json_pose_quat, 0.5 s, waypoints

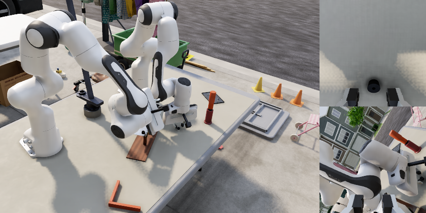R 489 -22 278, 0 100 0, 50 0 -86, 22. L 474 212 25, 0 0 -100, -49 -87 0, 34. Camera 1164 -1007 1012, -48 70 -53, 80 59 6
{"right": {"position": [0.489, -0.022, 0.278], "rotation": [0.682, -0.683, -0.185, -0.184], "gripper": 0.022}, "left": {"position": [0.474, 0.212, 0.025], "rotation": [0.001, 0.967, -0.255, 0.000], "gripper": 0.034}}

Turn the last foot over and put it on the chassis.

{"right": {"position": [0.490, -0.022, 0.278]}, "left": {"position": [0.474, 0.211, 0.018]}}
